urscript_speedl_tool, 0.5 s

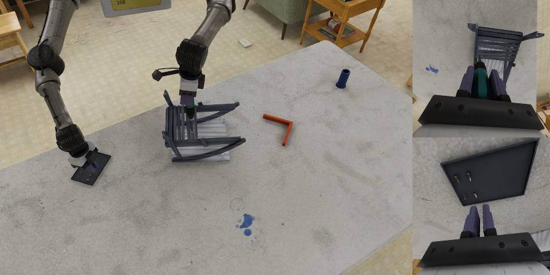R -457 1005 695, 12 99 -2, 33 -2 94, 10. L -80 730 778, -17 99 1, 1 -1 100, 30. Base. Camera 1064, -2 77 64, 100 2 0

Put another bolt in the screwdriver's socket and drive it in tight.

speedl(in_tool([0.004, -0.010, 0.029, 0.02, -0.04, -0.10]), a=5) # right
rq_move(219) # right
speedl(in_tool([-0.003, -0.002, 0.009, 0.00, 0.00, 0.00]), a=5) # left
rq_move(254) # left
set_base([0.000, 0.000, 0.000])
